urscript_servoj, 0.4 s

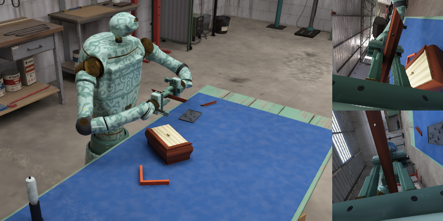R joints 47 43 -49 115 140 -44 33, 440 -16 240, 1 100 0, 0 0 -100, 36. L joints 49 46 -55 120 140 -37 31, 410 7 240, -1 -100 -1, -1 1 -100, 20. Torso joints 259. Base. Camera 1427 -1550 1087, -48 75 -45, 83 55 2
servoj([0.8266, 0.7503, -0.8504, 1.9997, 2.4412, -0.7678, 0.5759]) # right
rq_move(171) # right
servoj([0.8600, 0.8057, -0.9518, 2.0953, 2.4385, -0.6510, 0.5349]) # left
rq_move(208) # left
set_torso([0.259])
set_base([0.000, 0.000, 0.0000])

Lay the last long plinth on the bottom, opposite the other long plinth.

servoj([0.8305, 0.7447, -0.8573, 2.0015, 2.4294, -0.7585, 0.5807]) # right
rq_move(222) # left
